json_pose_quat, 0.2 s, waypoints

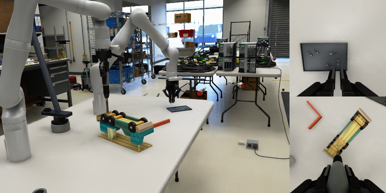R 319 -6 301, -1 0 -100, 36 -93 0, 35. L 475 555 70, -1 0 -100, -77 -63 1, 10. Camera 990 -1062 509, -39 89 -24, 92 39 -4
{"right": {"position": [0.319, -0.006, 0.301], "rotation": [0.000, -0.983, -0.183, 0.006], "gripper": 0.035}, "left": {"position": [0.475, 0.555, 0.070], "rotation": [0.002, 0.904, -0.428, -0.002], "gripper": 0.010}}

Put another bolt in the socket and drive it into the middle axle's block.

{"right": {"position": [0.319, -0.006, 0.308], "rotation": [0.000, -0.983, -0.184, 0.006], "gripper": 0.025}}
